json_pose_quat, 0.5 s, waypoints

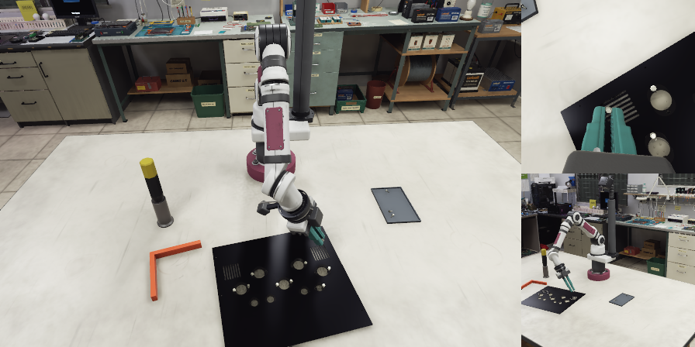R 376 103 66, -18 42 -89, 88 -35 -34, 6. Camera 883 -28 675, -78 -1 -62, 2 100 -3
{"arm": {"position": [0.376, 0.103, 0.066], "rotation": [0.232, -0.819, -0.523, -0.040], "gripper": 0.006}}

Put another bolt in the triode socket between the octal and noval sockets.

{"arm": {"position": [0.413, 0.034, 0.045], "rotation": [0.123, -0.643, -0.752, -0.078], "gripper": 0.000}}
